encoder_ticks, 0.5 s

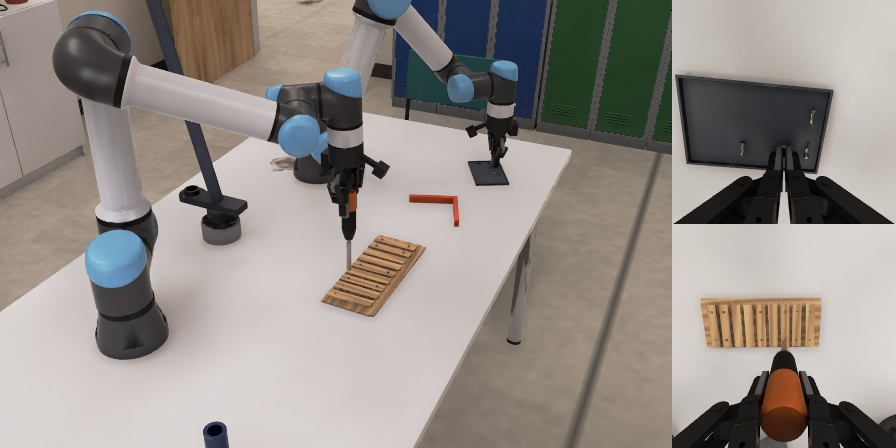R joints 33 1 109 111 90 34, 390 -48 216, 3 1 -100, -2 -100 -1, 32. L joints -43 21 118 139 90 -10, 527 669 29, 0 1 -100, -55 84 0, 2. Camera 1014 -1300 1013, -40 76 -52, 89 45 -2
2423,2059,3287,3309,3077,2437,32,1562,2283,3385,3625,3072,1938,2

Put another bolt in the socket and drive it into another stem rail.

2431,2108,3270,3435,2953,2469,15,1571,2229,3399,3563,3037,1996,0
